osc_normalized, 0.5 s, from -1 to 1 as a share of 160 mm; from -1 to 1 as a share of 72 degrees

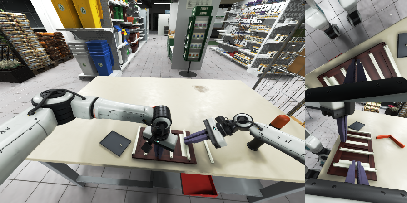R 466 -152 38, 2 75 -66, 100 -2 1, 7. L 389 -6 32, 0 0 -100, 37 93 0, 6. Base. Head 4 38. Camera 155 6 534, 79 6 -61, 7 -100 0

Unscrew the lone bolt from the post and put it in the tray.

[0.000, 0.000, 0.000, 0.000, 0.000, 0.000, 0.87, 0.000, 0.000, 0.000, 0.002, 0.000, 0.755, 1.00, 0.000, 0.000, 0.000, 0.000, 0.000]
